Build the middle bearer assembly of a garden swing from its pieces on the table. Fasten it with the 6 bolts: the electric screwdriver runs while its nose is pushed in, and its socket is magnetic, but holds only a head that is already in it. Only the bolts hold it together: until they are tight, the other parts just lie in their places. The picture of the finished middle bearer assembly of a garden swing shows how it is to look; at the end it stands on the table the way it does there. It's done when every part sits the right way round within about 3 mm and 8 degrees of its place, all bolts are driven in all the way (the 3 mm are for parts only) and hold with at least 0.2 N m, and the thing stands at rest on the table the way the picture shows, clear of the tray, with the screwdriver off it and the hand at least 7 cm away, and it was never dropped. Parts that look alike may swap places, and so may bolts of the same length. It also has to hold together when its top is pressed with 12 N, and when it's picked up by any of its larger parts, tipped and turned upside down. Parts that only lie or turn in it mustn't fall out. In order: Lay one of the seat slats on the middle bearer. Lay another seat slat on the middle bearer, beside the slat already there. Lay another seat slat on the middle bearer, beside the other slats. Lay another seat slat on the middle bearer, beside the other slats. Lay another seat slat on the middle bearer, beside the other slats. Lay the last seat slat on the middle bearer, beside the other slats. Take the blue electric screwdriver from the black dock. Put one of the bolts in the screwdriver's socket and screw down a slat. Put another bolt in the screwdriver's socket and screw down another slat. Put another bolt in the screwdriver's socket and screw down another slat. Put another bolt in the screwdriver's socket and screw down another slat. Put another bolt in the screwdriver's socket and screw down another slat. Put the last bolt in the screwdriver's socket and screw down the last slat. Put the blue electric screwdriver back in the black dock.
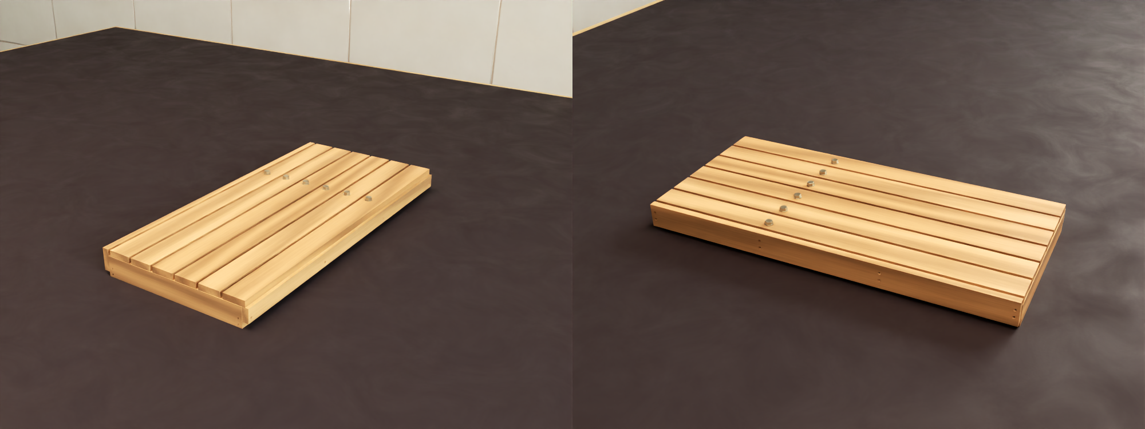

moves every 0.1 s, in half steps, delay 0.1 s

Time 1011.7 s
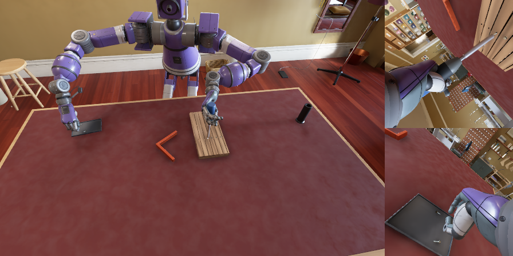C547 R352691425500600500534500406002t517535606i518559608m506543574r490540566e353617515 L530648402556512418583483554000t519432614i521426625m505458621r487439621e588628490

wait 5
L500498500
L500496502
L500494502
L500492502
hold
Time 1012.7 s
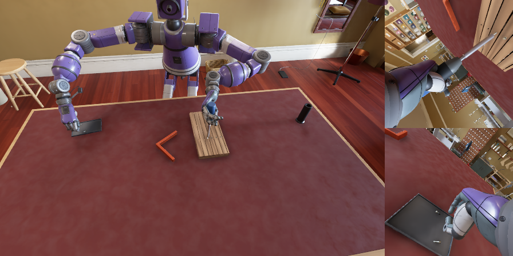C547 R352691425500600500534500406002t517535606i518559608m506543574r490540566e353617515 L531648402556512418583483554000t519432614i521426625m505458621r487439621e588628490

L500500500
L500504500
L500506500
Lt502480485m500506496
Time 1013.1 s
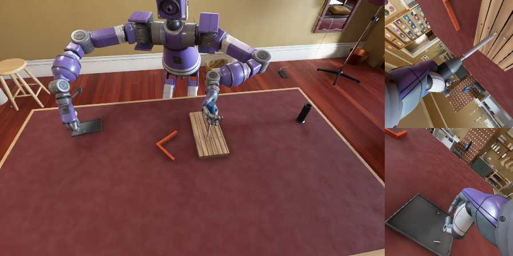C547 R352691425500600500534500406002t517535606i518559608m506543574r490540566e353617515 L531648402556511418583483554000t519432614i521426625m505458621r487439621e588628490

hold
hold
Lm500505498
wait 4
L500500500
L500496500
hold
L498494500
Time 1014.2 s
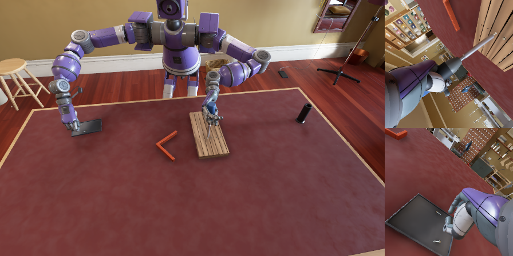C547 R352691425500600500534500406002t517535606i518559608m506543574r490540566e353617515 L531648402556512418583483554000t519432614i521426625m505458621r487439621e588628490

L498494502
L500496502
L500500502
L498504500m500506496
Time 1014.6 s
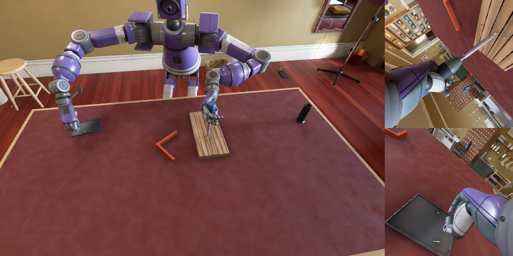C547 R352691425500600500534500406002t517535606i518559608m506543574r490540566e353617515 L531648402556511418583483554000t519432614i521426625m505458621r487439621e588628490

L498504500
L500502500m500506497
Lm500505498
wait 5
L500500500
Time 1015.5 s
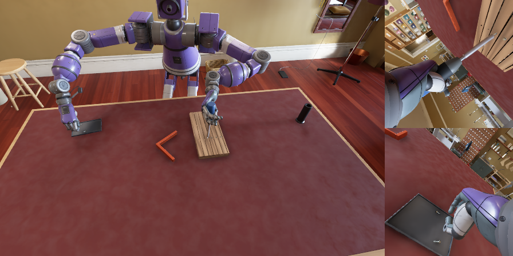C547 R352691425500600500534500406002t517535606i518559608m506543574r490540566e353617515 L530649402556512418583483554000t519432614i521426625m505458621r487439621e588628490

L500498500
L500494500
L500492498
L502494498
hold
L500500500
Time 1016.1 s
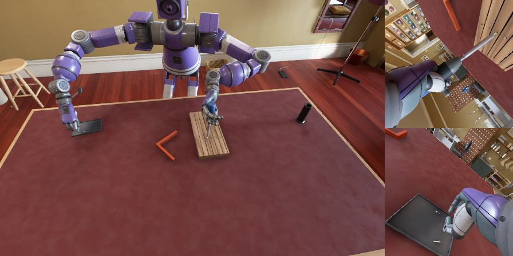C547 R352691425500600500534500406002t517535606i518559608m506543574r490540566e353617515 L530648402556511418583483554000t519432614i521426625m505458621r487439621e588628490

L500504500
L500504500
hold
hold
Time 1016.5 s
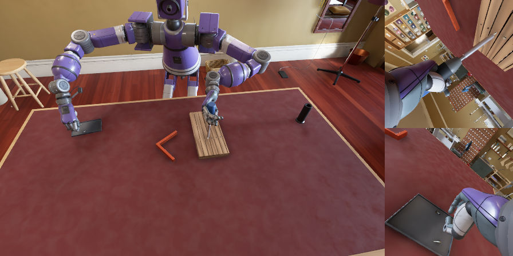C547 R352691425500600500534500406002t517535606i518559608m506543574r490540566e353617515 L531648402556511418583483554000t519432614i521426625m505458621r487439621e588628490

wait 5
L500502500
hold
L500504500
Lt503480486
hold
Lt503480485
Li500510499
hold
hold
hold
L500502500
L498498500
L498496500
L498494500
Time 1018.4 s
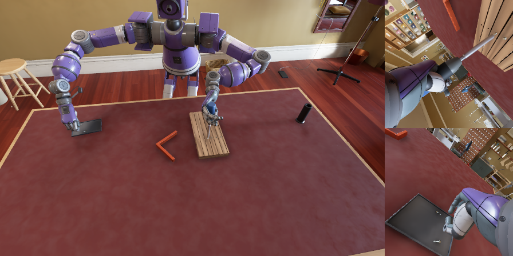C547 R352691425500600500534500406002t517535606i518559608m506543574r490540566e353617515 L530649402556512418583483554000t519432614i522426625m505458621r487439621e588628490

L498492500i499511498
L498488500
L498488500
hold
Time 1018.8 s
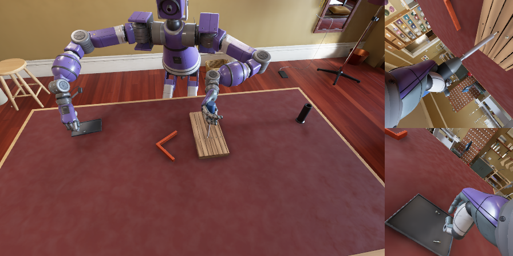C547 R352691425500600500534500406002t517535606i518559608m506543574r490540566e353617515 L530647402556511418583483554000t519432614i522426625m505458621r487439621e588628490

hold
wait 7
L502502502
L502506502
L502508502
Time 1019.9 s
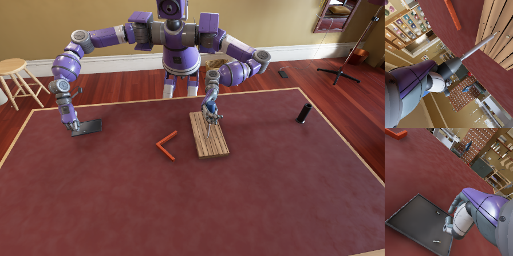C547 R352691425500600500534500406002t517535606i518559608m506543574r490540566e353617515 L530647402556511418583483554000t519432614i522426625m505458621r487439621e588628490

L502506500
L500504500
L500502502t502480486
L500502502
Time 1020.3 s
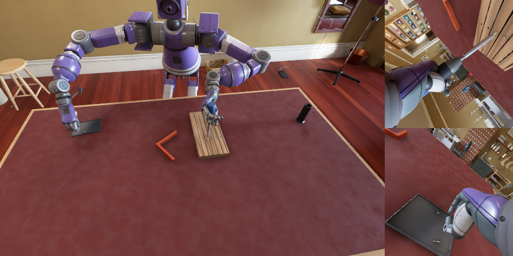C547 R352691425500600500534500406002t517535606i518559608m506543574r490540566e353617515 L531648402556511418583483554000t519432614i522426625m505458621r487439621e588628490

L500502502
L500504502t502479485i500510499
hold
Lt503479484
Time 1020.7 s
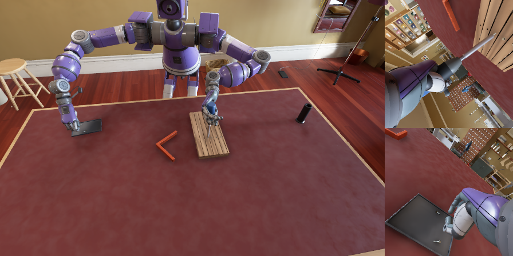C547 R352691425500600500534500406002t517535606i518559608m506543574r490540566e353617515 L531649402556511418583483554000t519433615i521427625m505458621r487439621e588628490

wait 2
Lt502480486i499511498
hold
L500500500t502480485
L500504500
L500508500
